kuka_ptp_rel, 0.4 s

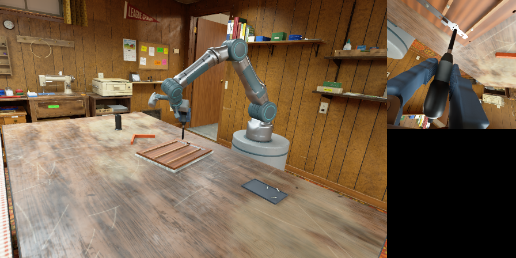R joints 14 34 93 -31 87 143, 456 -235 925, -58 -40 -71, 57 -82 0, 30. Torso joints 54. Base. Camera 1193 682 1213, -64 -71 -28, -75 66 7

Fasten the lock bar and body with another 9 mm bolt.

PTP_REL {A1 0.11, A2 0.07, A3 0.32, A4 -0.08, A5 -0.39, A6 0.13}
GRIP(21.4)
